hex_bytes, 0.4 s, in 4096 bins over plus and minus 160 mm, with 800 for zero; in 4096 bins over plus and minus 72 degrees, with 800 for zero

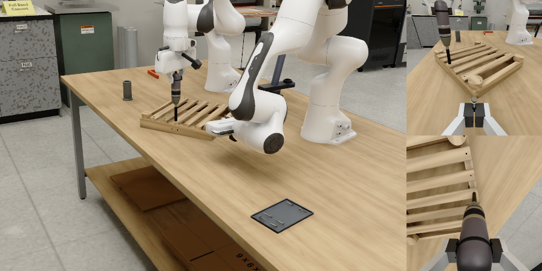R -89 440 1598, 1 100 -1, -57 0 -82, 35. L 94 534 1428, -44 9 90, 90 -2 44, 2. Camera 658, 1 38 92, 100 -3 0

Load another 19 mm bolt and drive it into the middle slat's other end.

8018087F3800800800FFF7F281A9B87F886480DFFF
